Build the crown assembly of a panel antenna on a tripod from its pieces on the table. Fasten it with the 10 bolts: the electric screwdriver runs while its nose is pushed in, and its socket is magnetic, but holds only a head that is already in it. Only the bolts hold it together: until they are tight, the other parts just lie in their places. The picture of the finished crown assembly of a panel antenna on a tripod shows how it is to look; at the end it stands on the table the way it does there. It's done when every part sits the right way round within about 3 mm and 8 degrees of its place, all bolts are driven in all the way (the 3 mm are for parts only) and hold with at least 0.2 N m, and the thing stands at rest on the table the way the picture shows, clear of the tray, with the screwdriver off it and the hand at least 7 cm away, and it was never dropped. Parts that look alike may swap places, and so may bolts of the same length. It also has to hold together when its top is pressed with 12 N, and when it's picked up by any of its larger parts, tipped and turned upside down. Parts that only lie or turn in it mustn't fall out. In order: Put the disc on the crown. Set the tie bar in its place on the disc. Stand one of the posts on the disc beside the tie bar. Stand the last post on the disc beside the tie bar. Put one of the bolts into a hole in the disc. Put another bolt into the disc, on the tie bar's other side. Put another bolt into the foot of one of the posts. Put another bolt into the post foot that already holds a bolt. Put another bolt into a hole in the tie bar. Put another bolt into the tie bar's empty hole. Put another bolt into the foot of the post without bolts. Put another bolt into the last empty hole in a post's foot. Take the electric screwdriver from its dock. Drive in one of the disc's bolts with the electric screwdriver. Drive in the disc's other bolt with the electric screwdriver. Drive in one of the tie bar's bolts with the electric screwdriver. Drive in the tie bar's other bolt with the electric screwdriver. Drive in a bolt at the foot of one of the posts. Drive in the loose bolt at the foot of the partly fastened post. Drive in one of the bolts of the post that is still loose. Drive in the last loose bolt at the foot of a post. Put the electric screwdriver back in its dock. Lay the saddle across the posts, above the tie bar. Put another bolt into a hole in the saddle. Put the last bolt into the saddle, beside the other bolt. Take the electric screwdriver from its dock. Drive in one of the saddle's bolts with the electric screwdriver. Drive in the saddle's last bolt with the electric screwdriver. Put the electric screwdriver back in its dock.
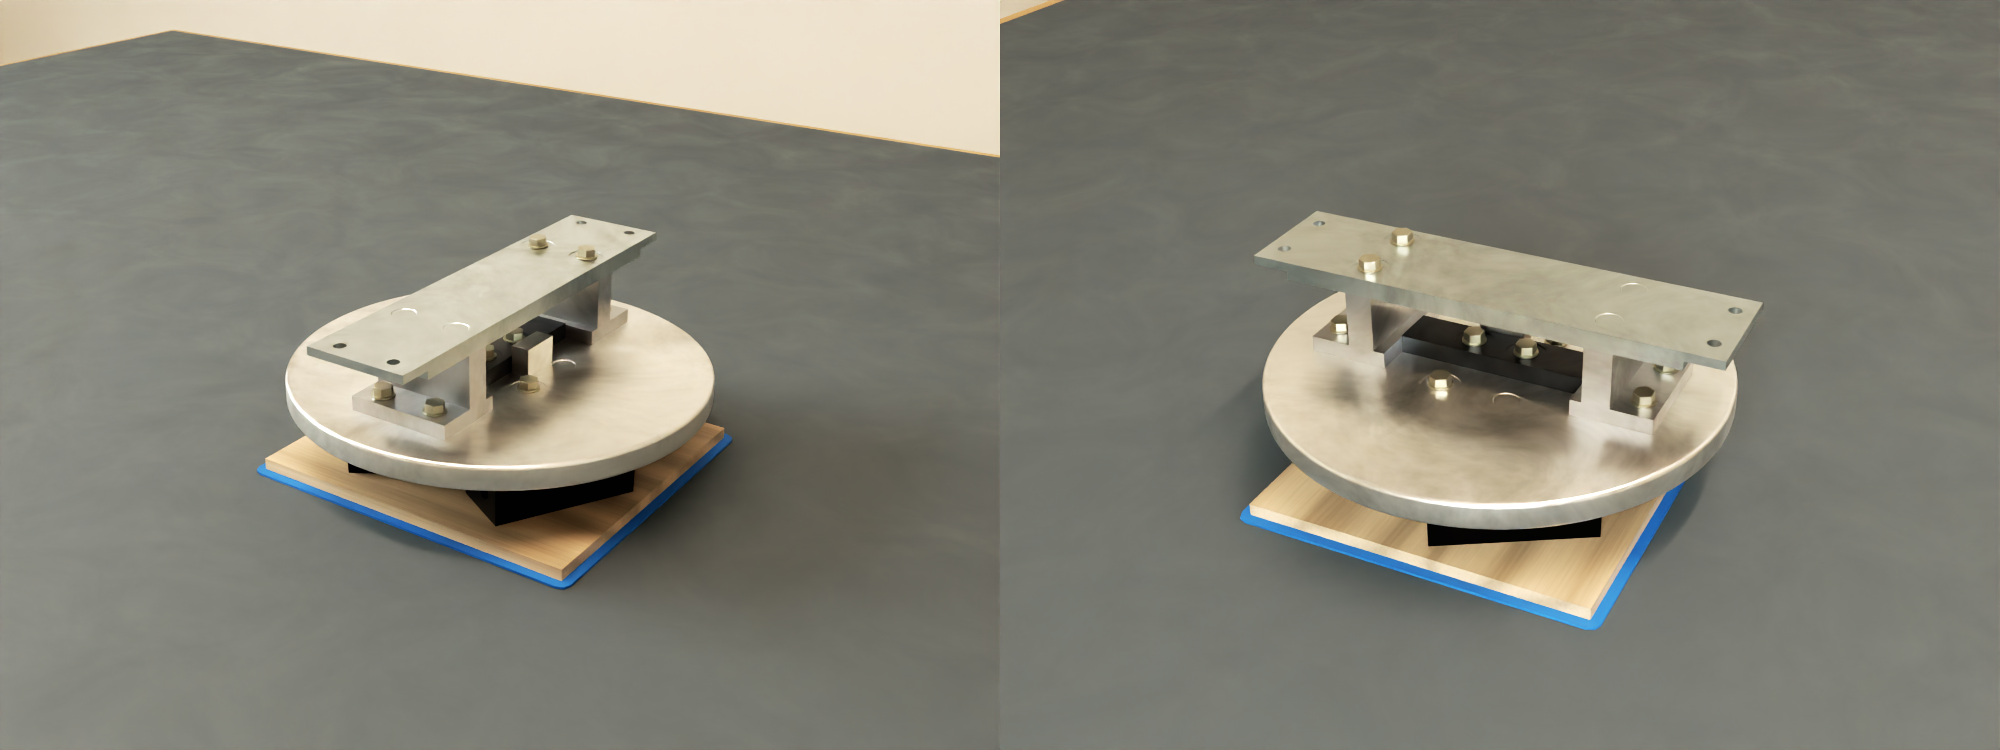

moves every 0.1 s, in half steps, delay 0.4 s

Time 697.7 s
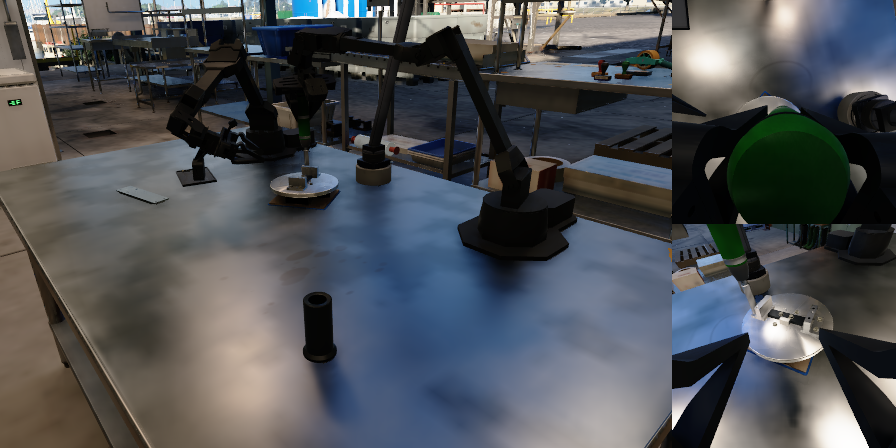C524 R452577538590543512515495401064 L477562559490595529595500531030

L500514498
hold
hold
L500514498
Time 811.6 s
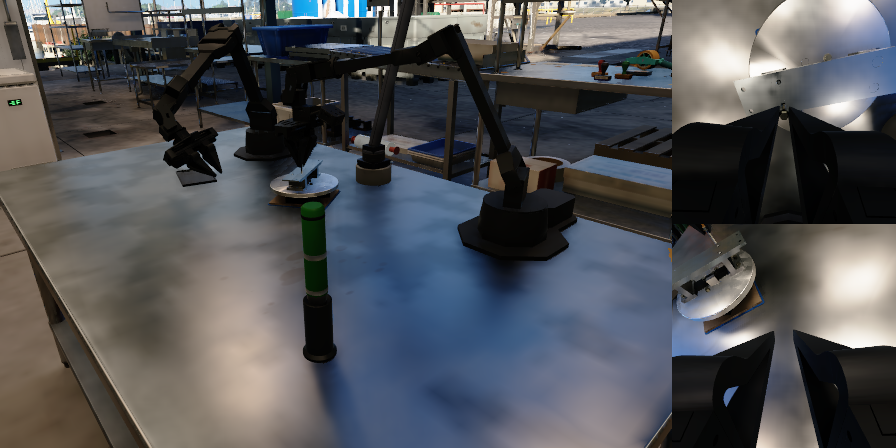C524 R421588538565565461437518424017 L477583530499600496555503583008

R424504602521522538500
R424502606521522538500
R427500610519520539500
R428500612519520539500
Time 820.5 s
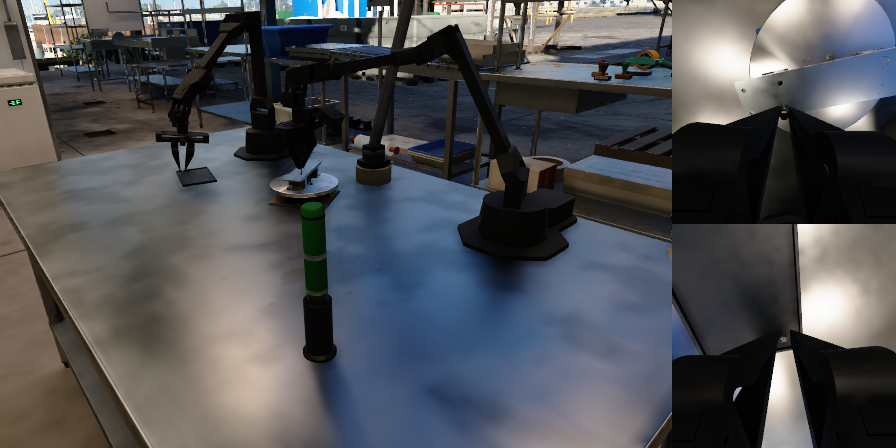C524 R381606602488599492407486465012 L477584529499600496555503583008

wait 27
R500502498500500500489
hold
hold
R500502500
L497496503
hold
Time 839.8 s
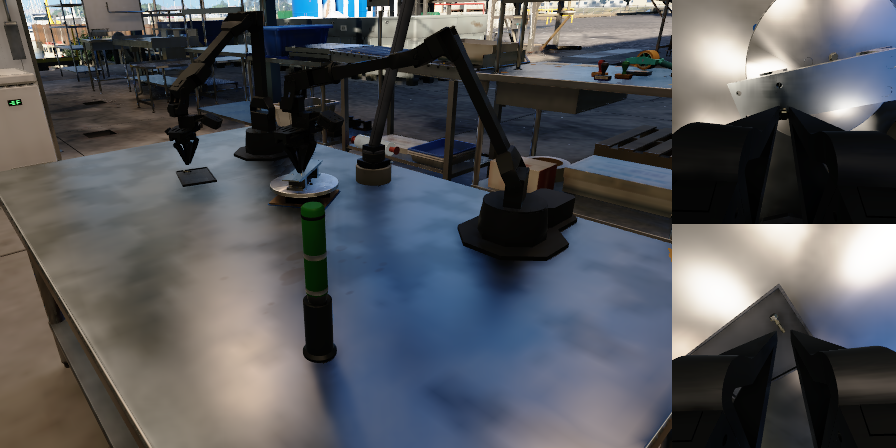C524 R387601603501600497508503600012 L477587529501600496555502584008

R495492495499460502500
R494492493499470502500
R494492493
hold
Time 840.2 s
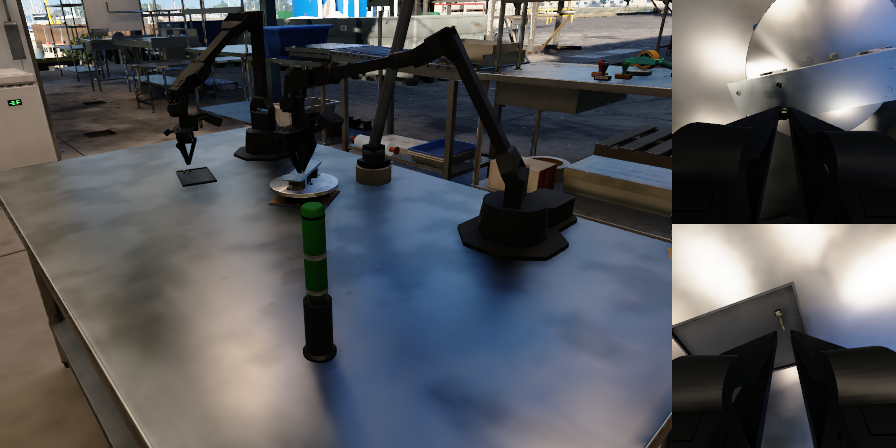C524 R387601603502600497480504598012 L477587529501600496555502584008

hold
hold
R494492493
hold
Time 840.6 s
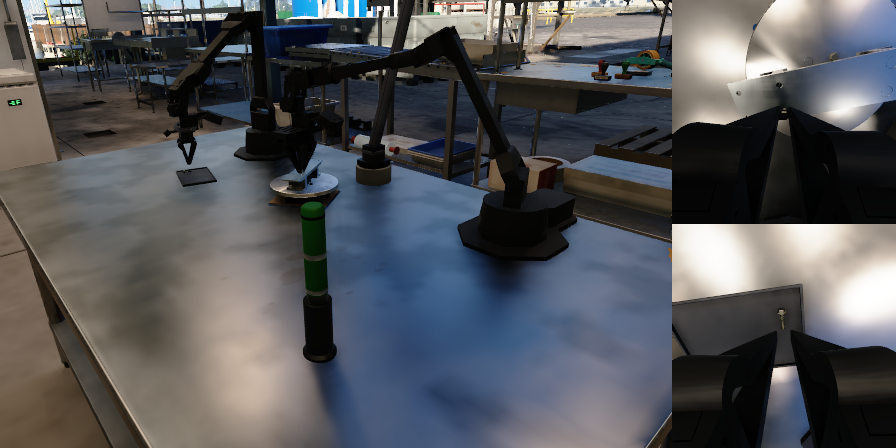C524 R387601603503600497465504594012 L477587529501600496555502584008

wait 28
R494496493
R493508496
R493520496
R493528497
R494530499
R494526499
R496520499
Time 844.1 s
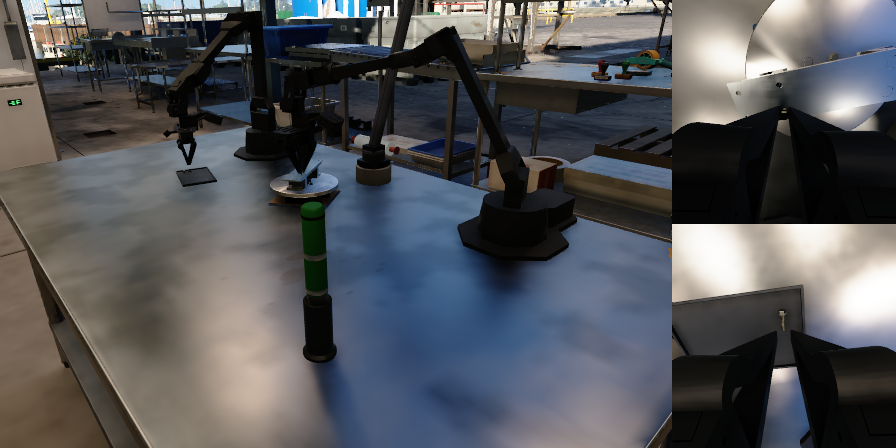C524 R387601602502600497465504594012 L477587529501600496555503584008

hold
hold
hold
hold
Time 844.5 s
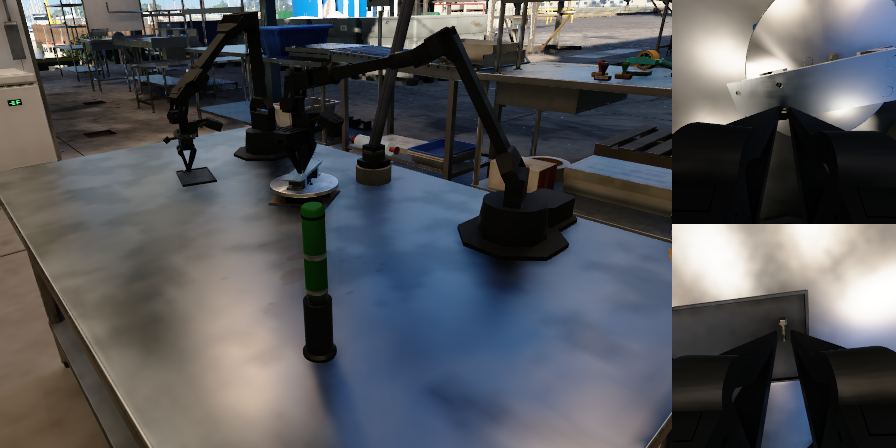C524 R386606602502600497465504593012 L477587529501600496555503584008

R498500500500500500488
hold
hold
hold
hold
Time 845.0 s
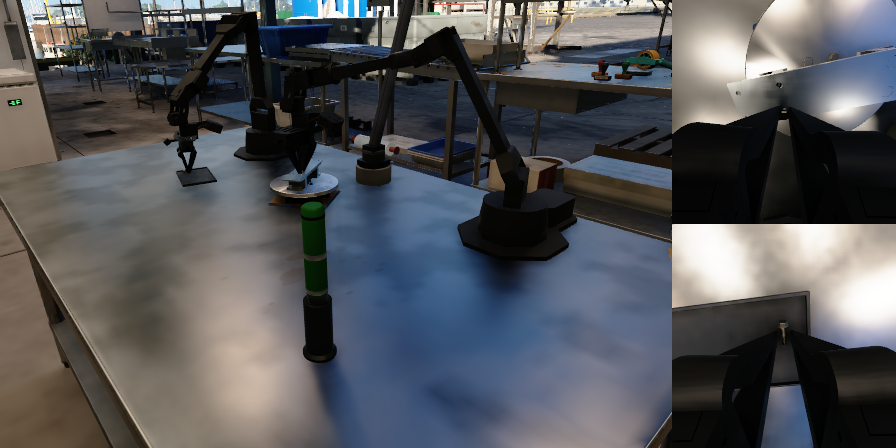C524 R386607602502600497465504594012 L477587529501600496555503584008

hold
hold
hold
hold
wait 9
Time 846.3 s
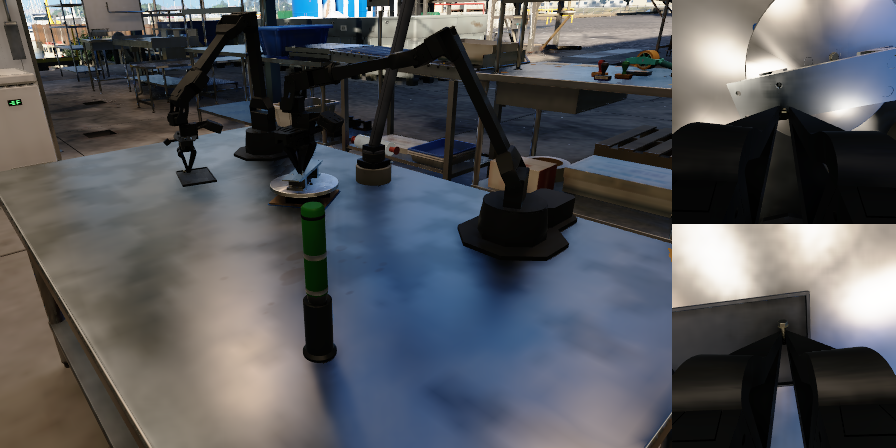C524 R386607602502600497465504594003 L477587529501600496555503584008

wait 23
L494486501503500503514
L494486501503500503505
hold
hold
R497488497498500500500 L494472501
R494468493497500503500 L494444501504500507500
R486452483494496508500 L486428495504502507500
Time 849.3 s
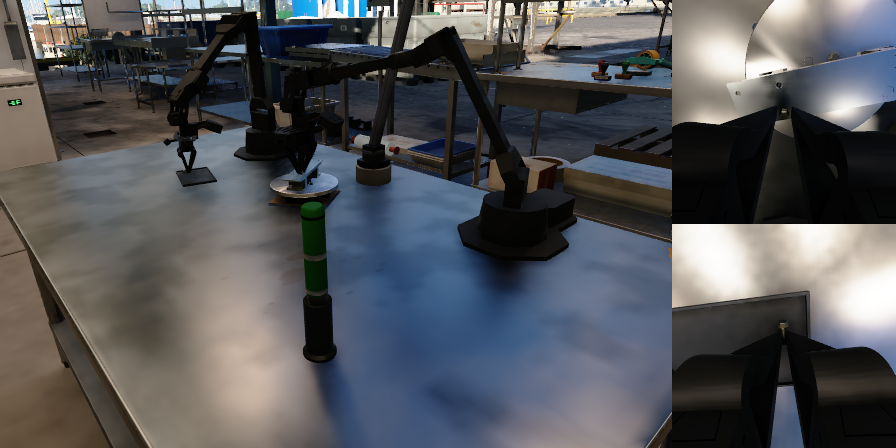C524 R386607602502600497465504594003 L477587529501600496555502584013

R470442462488492517500 L477424483504508507500
R459450440486486526500 L462422460503518505505
R450468419483480533500 L445424431503528505500
R448478403480476536500 L435426409503536503500
R450486393480474536500 L434436394500538502500
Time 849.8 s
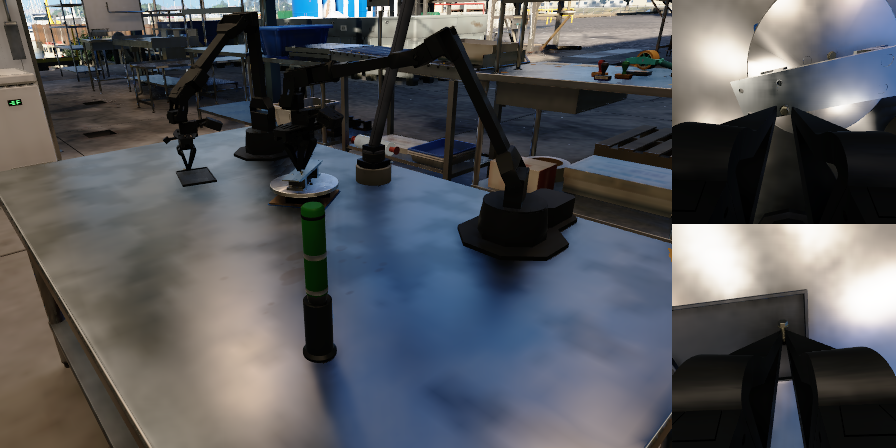C524 R386604602502600497464504593003 L477584529502600496556502583013

R455482387478474536500 L441436389500540502500
R462478384476474537500 L448436387500540502500
R470472382473472535500 L457436389500538502500
R478470380471470534500 L464438393500536502500
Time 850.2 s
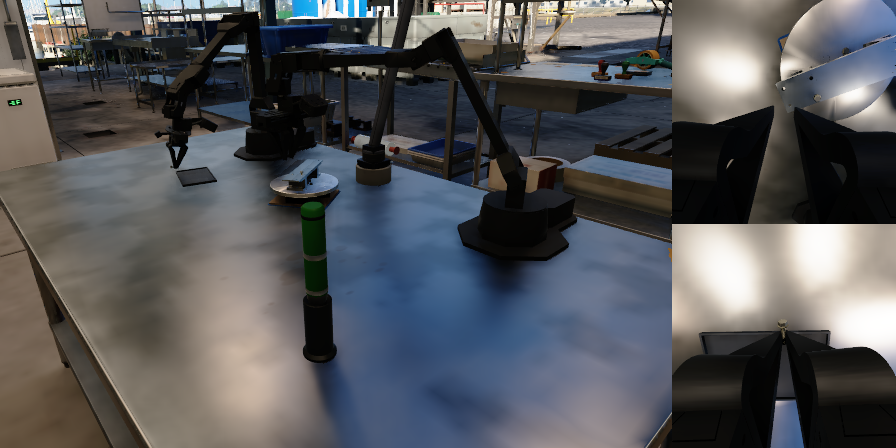C524 R379601591487598488454505589003 L469575519501600497570502571018

R487466378471470532500 L474446408500530502500
R495462376470470530500 L481456430501522504500
R507458375470468528500 L489466455501514504500
R516454375470468528500
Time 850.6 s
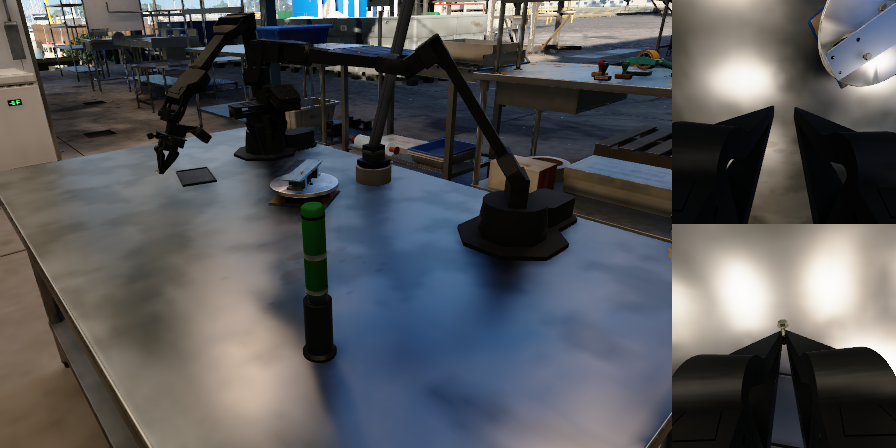C524 R374599574472592474441505580003 L461567501501600496585501552018

R524454377469468526500
R531452378467466524500
R539452380466464522500
R548448382466464520500
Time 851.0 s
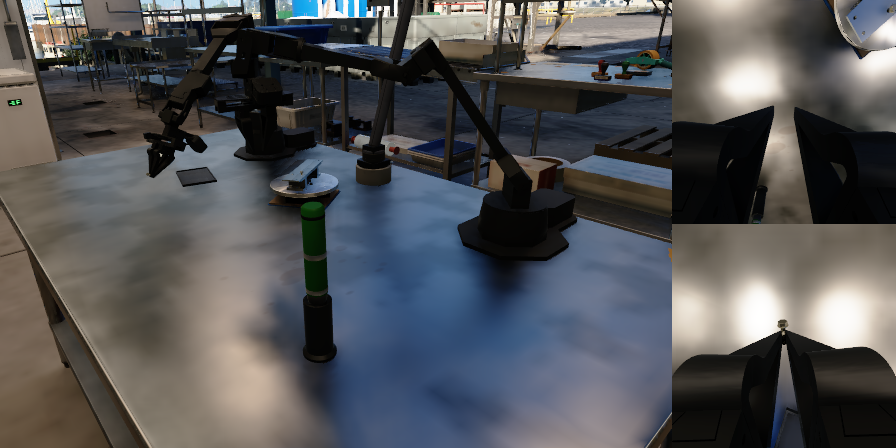C524 R375595555465582455427506568003 L459562489501600496591500541018

R557448386467464518500
R568446389467464516500
R576446396466464514500
R585446400466462514500
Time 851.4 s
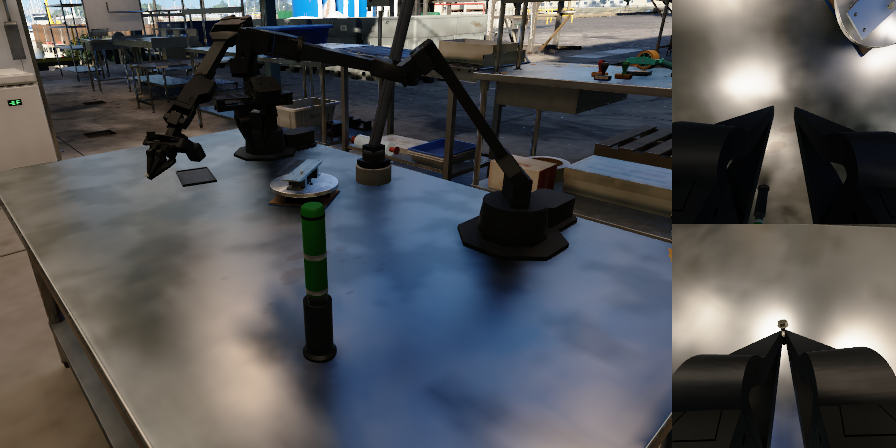C524 R380591537466570437415507553003 L459562489502600496591500541018

R593446406466462512500
R596446411466462512500
R602446418467462510500
R608446425467462508500
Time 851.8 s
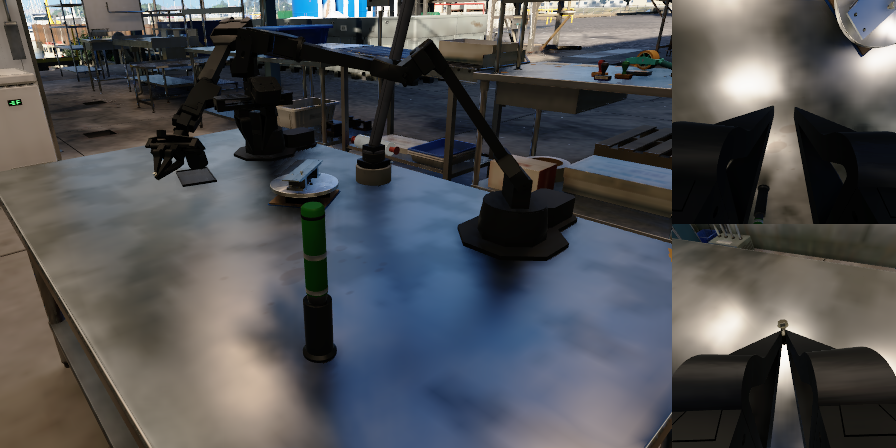C524 R391585521475556421406507534003 L459562489502600496591500541018

R615448432466460506500
R620448441468460505500
R621448449468458503500
R623448456470458503500
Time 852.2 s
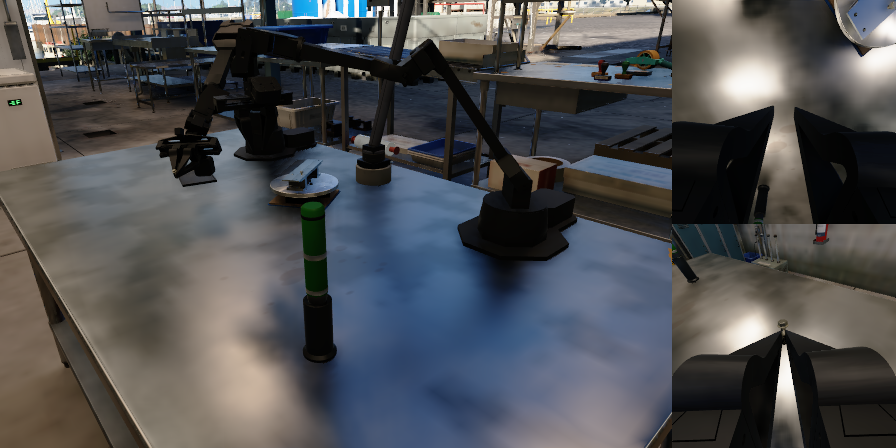C524 R407580509490541409401505513003 L459562489502600496591500541018

R625450464469458501500
R629452471469458501500
R623456471473462500500
R611464463477468499500
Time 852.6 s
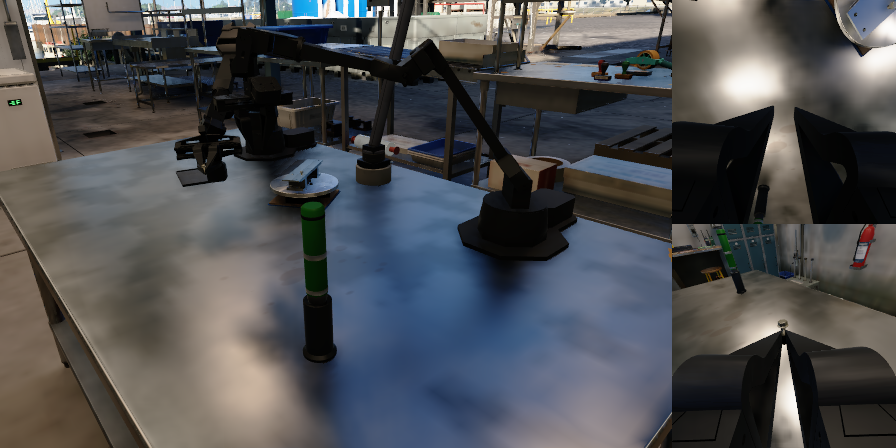C524 R426575500511527404401503490003 L459562489502600496591500541018

R584472457483478498500
R555478456
R531480464492494500500
R512480474
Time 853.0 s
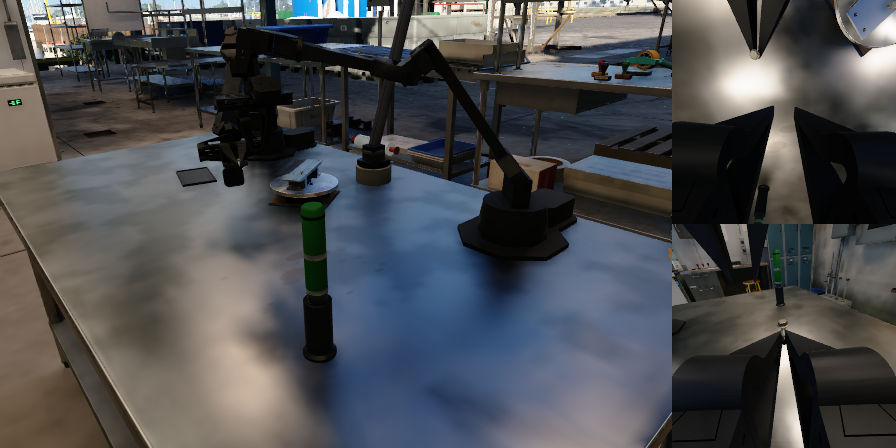C524 R445571496531515406405500468003 L459562489502600496591500541018

hold
R502478491
hold
hold
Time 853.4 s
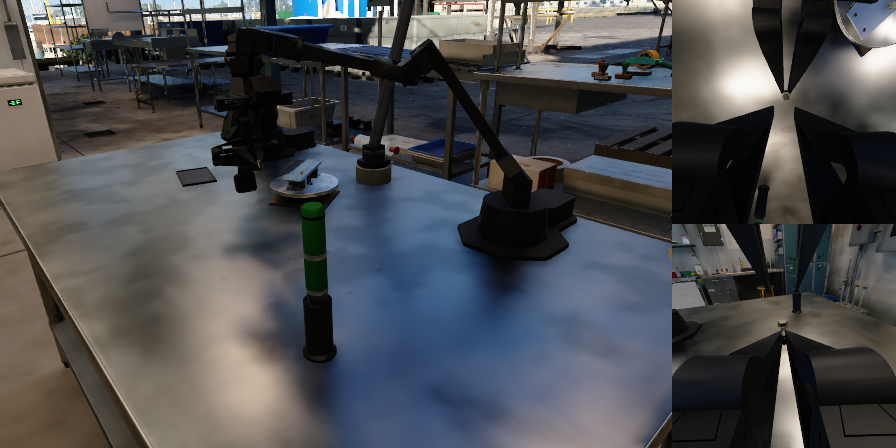C524 R455571490539511408408499461003 L459562489501600496591500541018

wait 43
L498482500
L500476502502500508500
L500478502
L501486504502502510500
L501490506
L501490506
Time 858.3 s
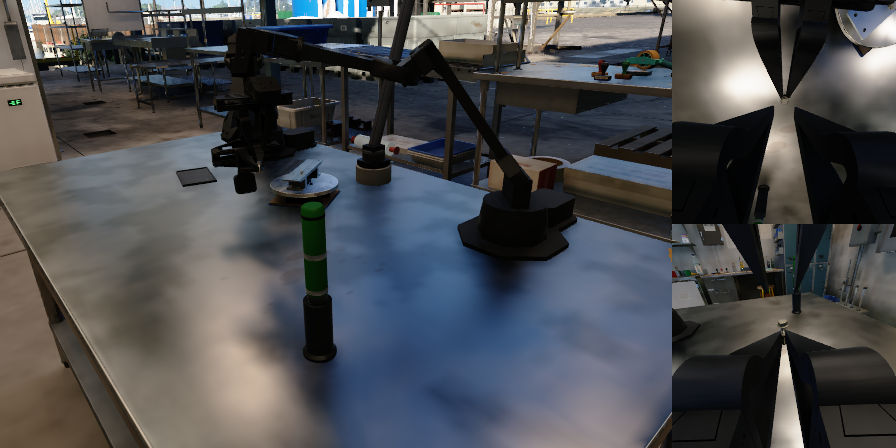C524 R455571489539511408408499461003 L458562489501600496591500541018

L501488506
L501484506
L501478506
L501472506
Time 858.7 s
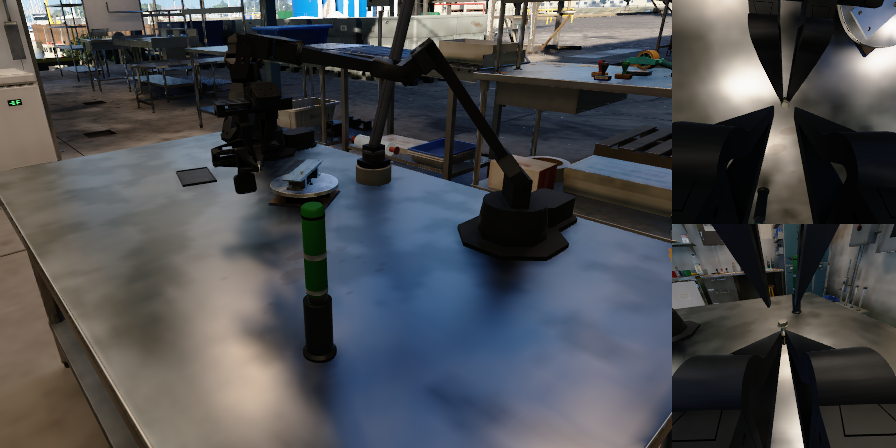C524 R455571489539511408408499461003 L458565489502600496591500541018

hold
hold
hold
hold
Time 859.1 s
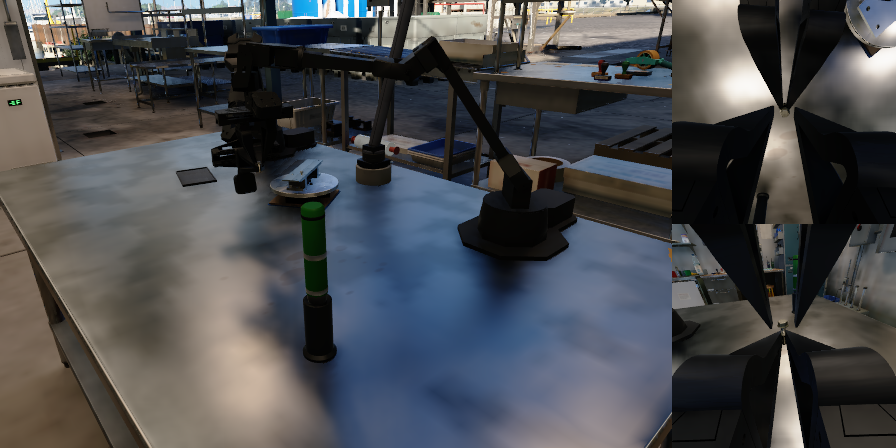C524 R455571489539511408408499461003 L458569489501600497592500540018

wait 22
L501462504502500508482
hold
hold
hold
hold
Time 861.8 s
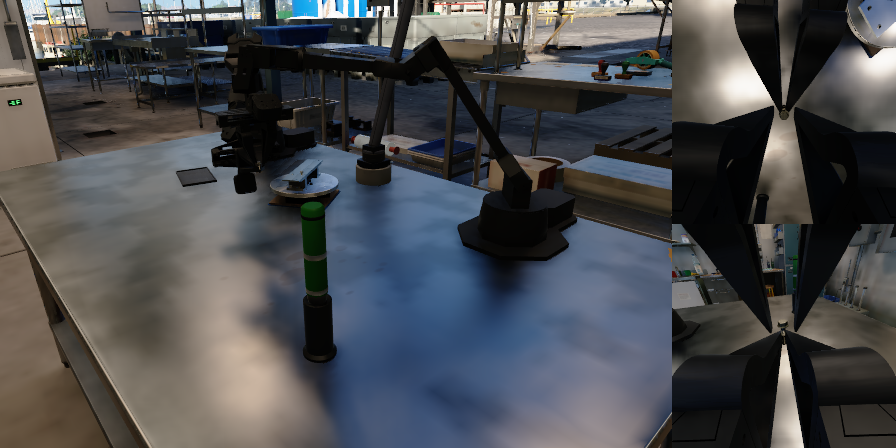C524 R455571489539511408408499461003 L458570489501600497592500540018

hold
hold
hold
hold
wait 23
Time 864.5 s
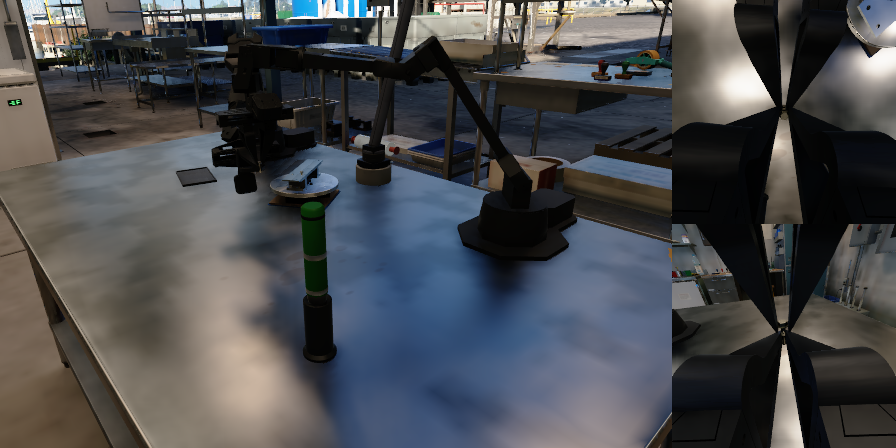C524 R455571489539510408408499461003 L458569489501600497592500540008

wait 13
R501480498496500499515
R501480498496500499513
hold
hold
R497474503
R492462516492500500500
R482454537
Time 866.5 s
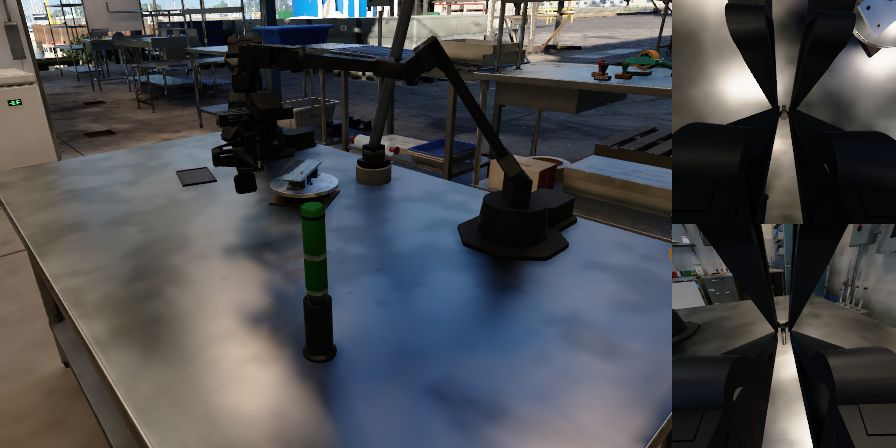C524 R455571489539510408408499461016 L458569489501600497592500540008

R471446558
R459440571490504500500
R451450579492508500500
R448456574500514502500
R448456558509522502500
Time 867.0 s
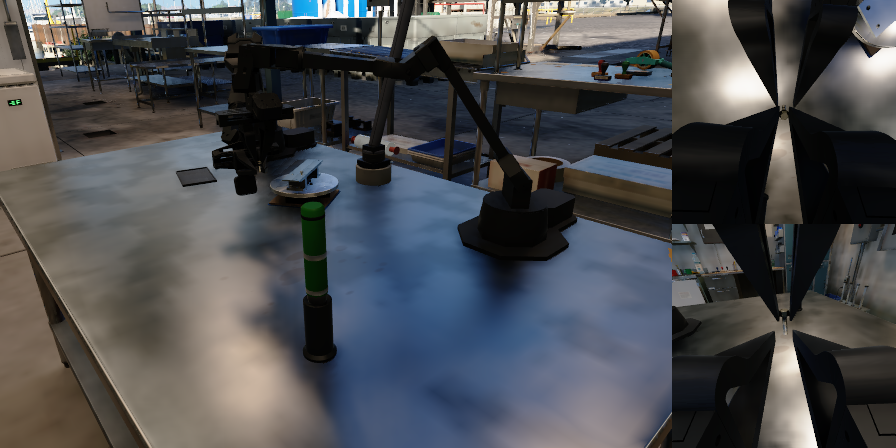C524 R455573491539512409408499461016 L458569489501600497592500540008

R450454541517530502500
R452454532521536501500
R454454533523536501500
R460456538525534500500
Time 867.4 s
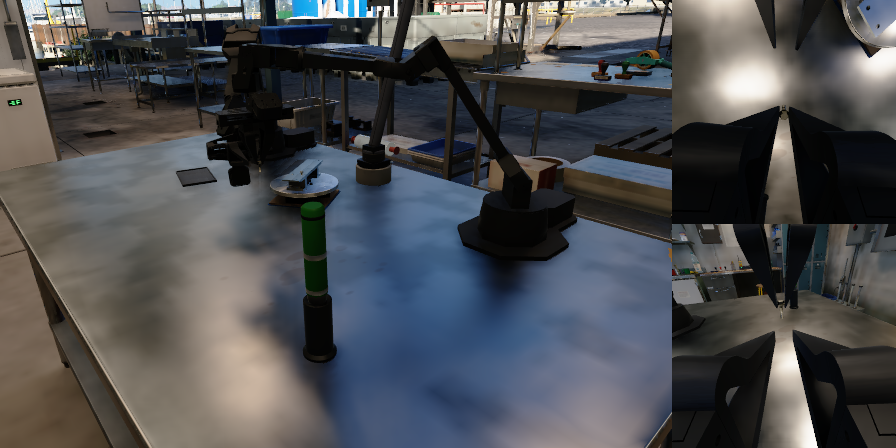C524 R448571503536512408407498464016 L458569489501600497592500540008

R464460546526534498500
R465464551528534495500
R469466561527532494500
R475468568529530493500
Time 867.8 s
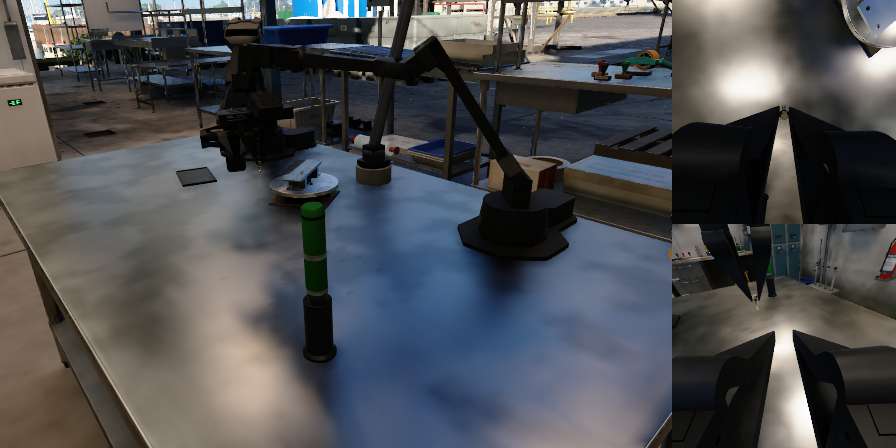C524 R439569509519526405402501481016 L458569489501600497592500540008

R479470575529530491500
R484474582531528491500
R492478588532526488500
R496480596532526486500
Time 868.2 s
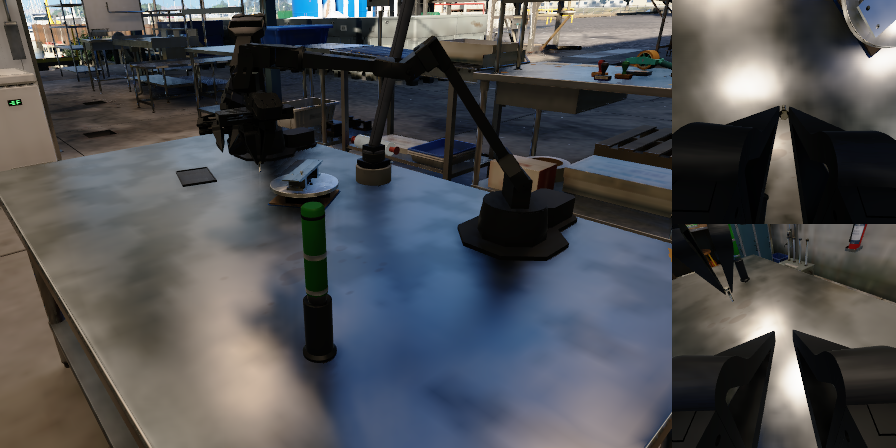C524 R433568517502543410400504500016 L458569489501600497592500540008

R502482602534524486500
R507484607534522486500 L499464502501500506500
R512488612536520485500 L499454502501500504500
R519488615537518483500 L499438502
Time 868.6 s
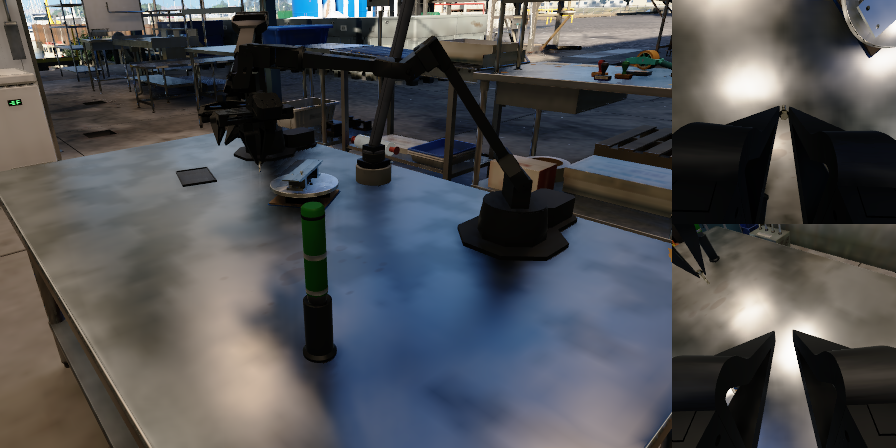C524 R430568529490561421402506518016 L458569489501600497592500540008

R524488620537516483500 L501436514501498504500
R530486625539514481500 L505442538502498508500
R535486629539512481500 L510460569502498510500
R537484631539510481500 L513486600504500509500
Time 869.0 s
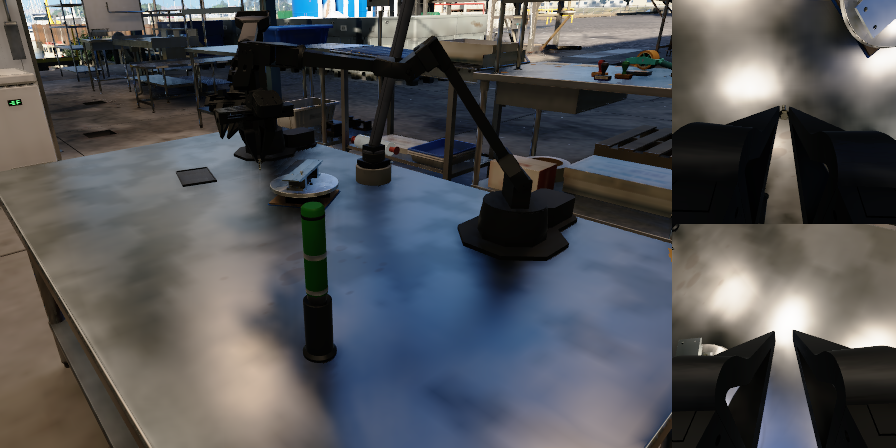C524 R430568546485577438406508532016 L459567489501600497592500540008

R540484634539508483500 L520502619504500509500
R541480636539506483500 L527510623504500509500
R542478632539502483500 L534508619505498511500
R540478624537500483500 L537506614507498513500
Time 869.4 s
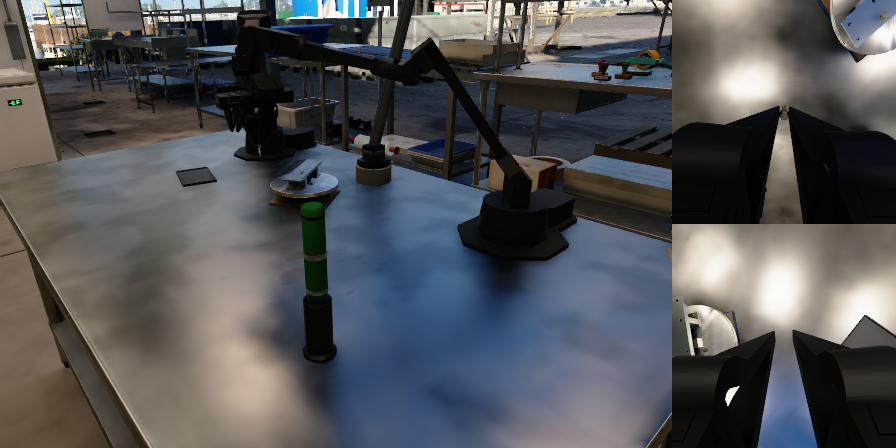C524 R433568566489591459410508542016 L459561493501600497591501542008

R534478607531500484500 L539506606
R526482582524500488500 L539506594507498511500
R517486556515500492500 L534504574
R511490530 L525502552
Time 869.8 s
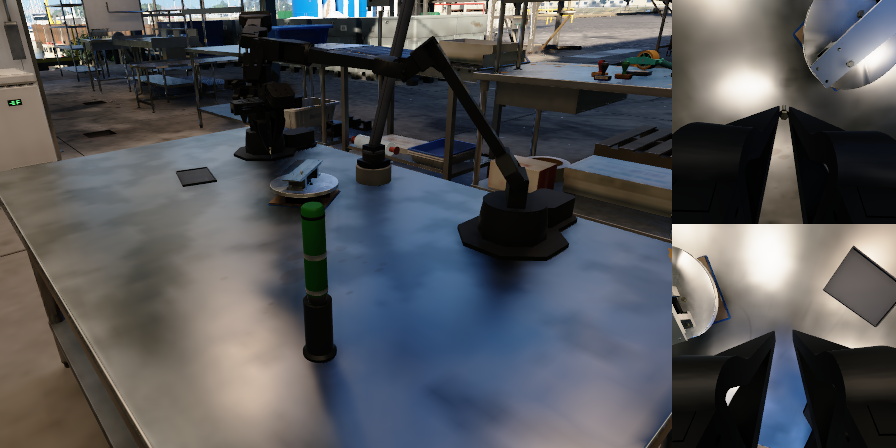C524 R439567587497598482412506548016 L462568512500600497590501543008

R506492515 L516508531
L508518515503498505500
L501518506503498503500
L499504504
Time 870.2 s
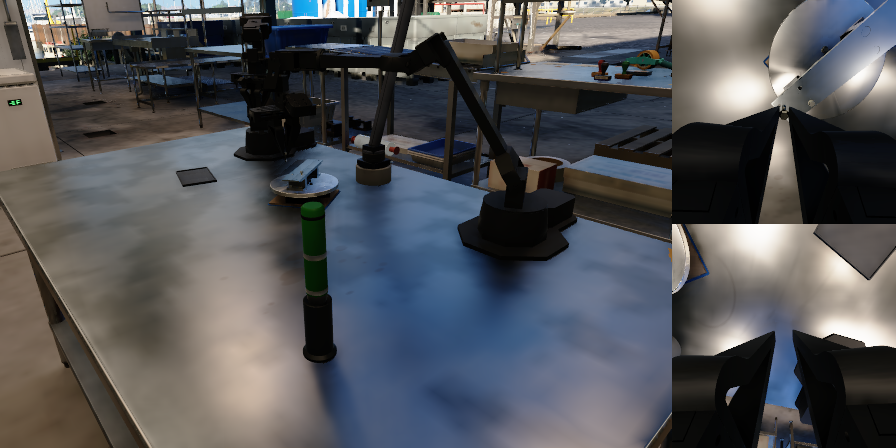C524 R444564602504600498413504549016 L469575527499600498589502545008

hold
hold
L499490502
hold
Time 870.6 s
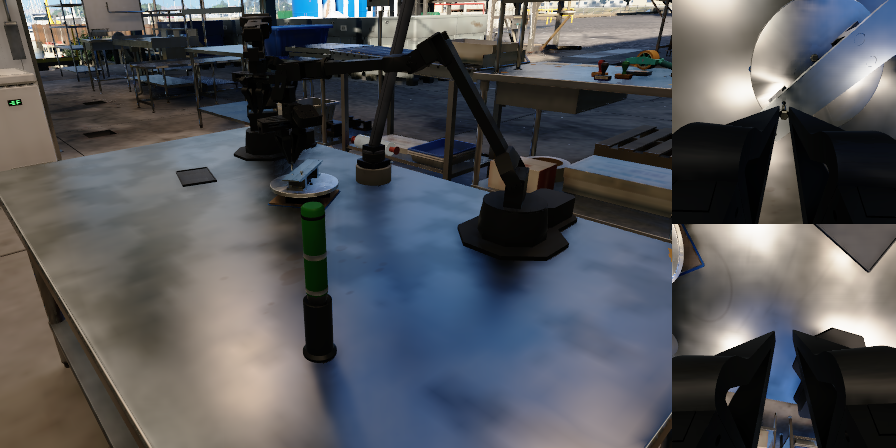C524 R444564603504600500413504548016 L471582531499600499589502545008

hold
hold
hold
hold
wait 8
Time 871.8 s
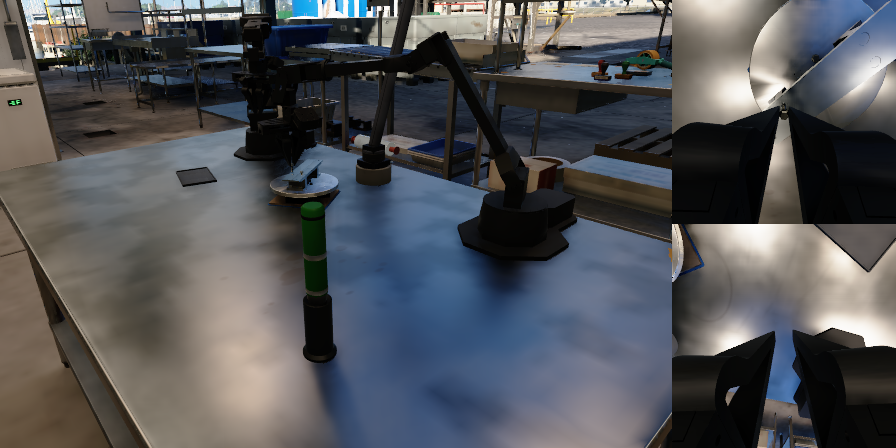C524 R444564603504600500413504548016 L471583531498600499589502545008

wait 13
R502494501498500499500
hold
hold
hold
hold
L494488501
L494490499
L494492499
L494494499500500502500
L494496501
L494498501
L494494501500500502500
L494492501
hold
L494488501
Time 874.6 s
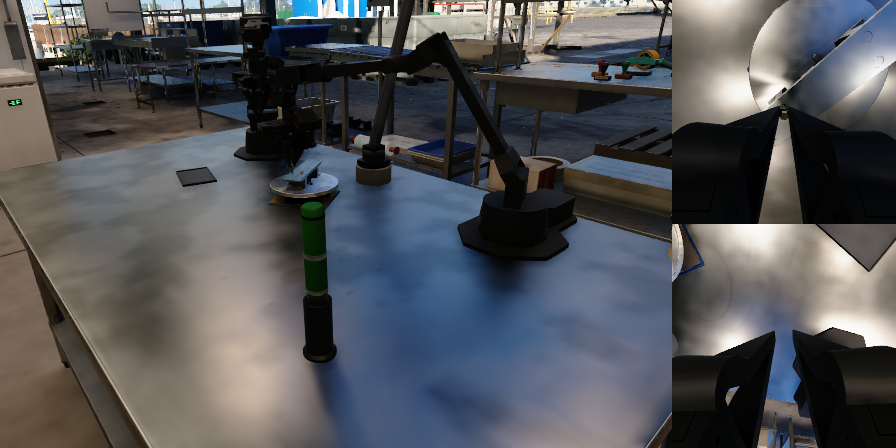C524 R444564603505600500413504548016 L471584531499600499589502545008

hold
hold
hold
hold
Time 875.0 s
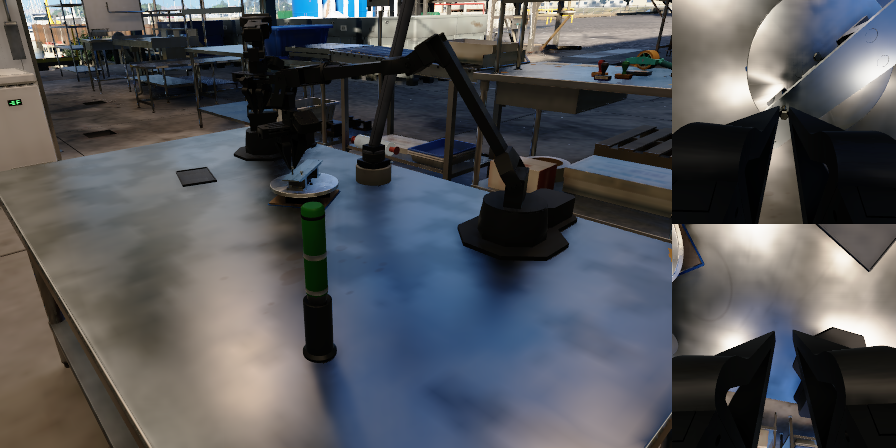C524 R444564604505600500413504548016 L471585531500600498589501545008

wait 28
L494484501
L493482504503500505500
L495486503
L495492503503500503500
L495496503
L497498503500500502500
L497500503
hold
hold
hold
hold
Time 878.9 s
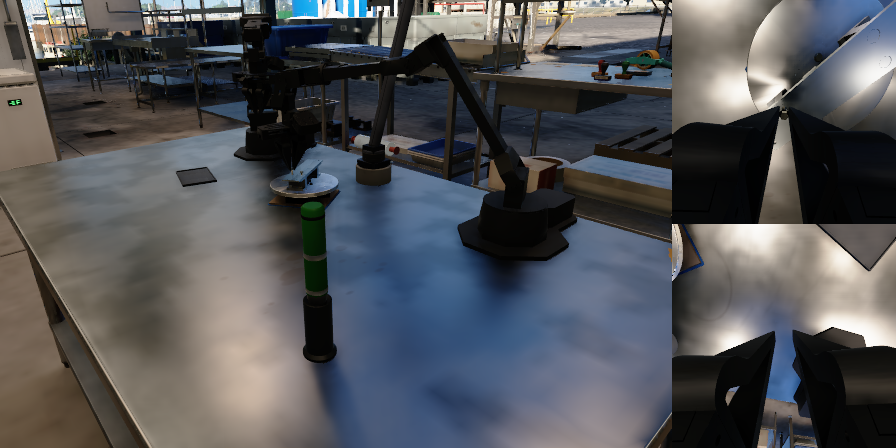C524 R444564604505600500413504548016 L471586531500600498589501545008

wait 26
L497490503501500504515
L497490503501500504505
R500492498498500499503
R496496491497502505500 L497470503503500503500
R489500478495506514508 L495438503504500507503
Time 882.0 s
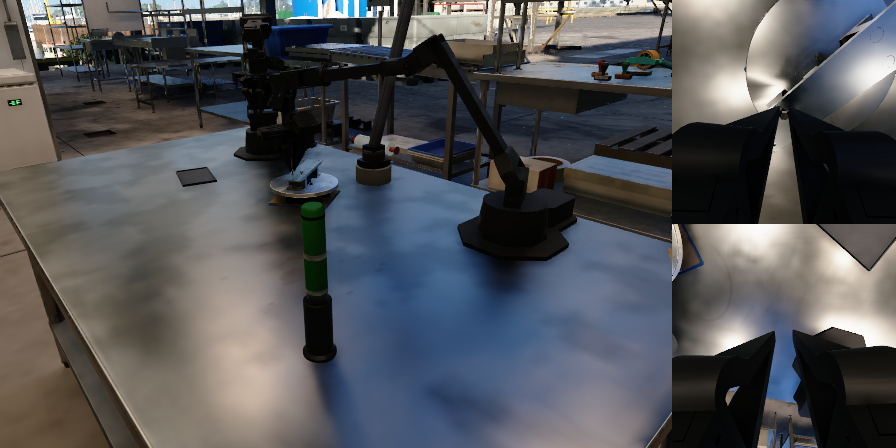C524 R444564604505600500413504548016 L471586531500600498589501545008

R481508461493510524500 L489416490506494509500
R477512446489512533506 L478408468507486513508
R475514436485512541500 L468414434508474515500
R477514429482510543507 L459428397508464517506
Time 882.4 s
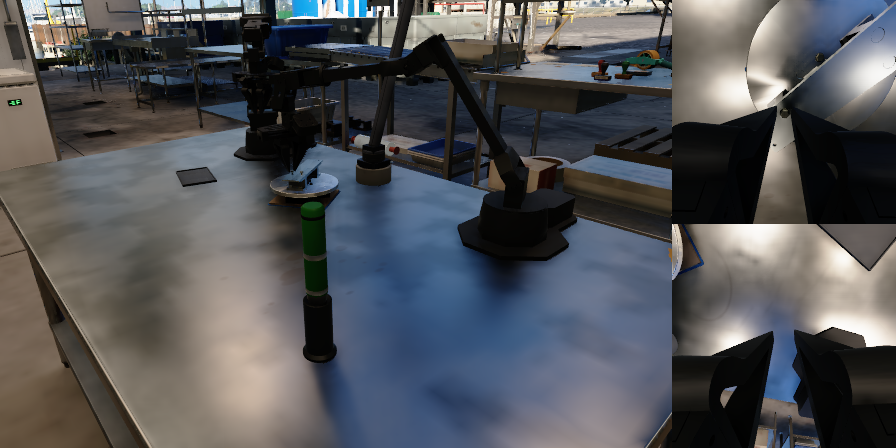C524 R444564604504600500413504549019 L471586531500600498589501545013

R482510422476508545500 L455442373508458517500
R488506416471504542507 L461452361506456517505
R500502412467500541500 L467456362506454517500
R509500409464496537508 L476454364507454519506
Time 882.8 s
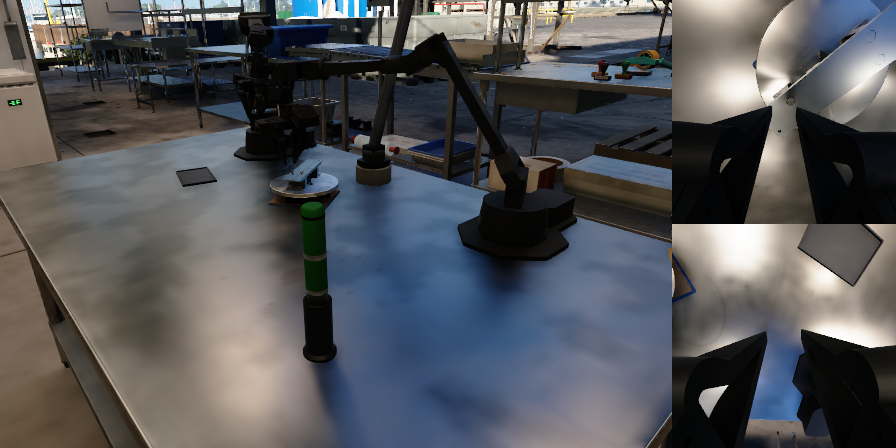C524 R441567598488599498417491555031 L469581528499600498587501550022

R523498408461492534500 L482454364505456519500
R533496406460488530509 L490456363505456519506
R548494406457484527500 L496456363505456519500
R560492406456480523500 L502456362504454518506
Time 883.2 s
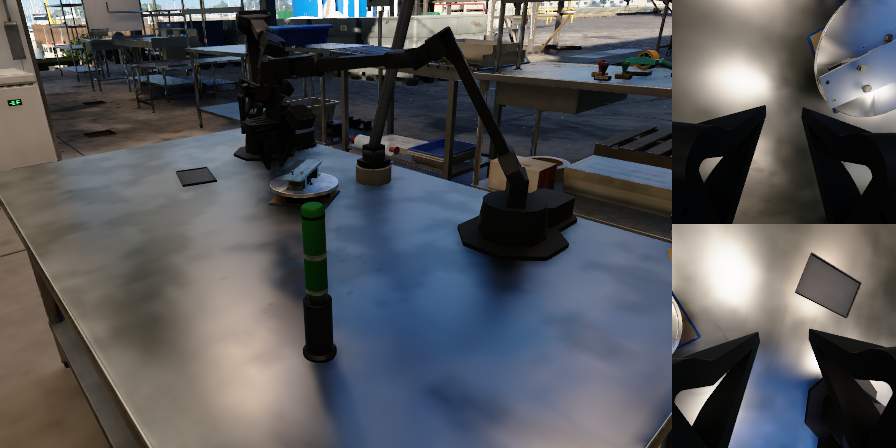C524 R438571586464592487424479562045 L463578507495600500572504569033

R575492410457474516500 L508456362504454518500
R589494415458470512500 L516458360502454518505
R601496423459468508500 L523458361503454520500
R612498428458466506500 L529458364501454520504
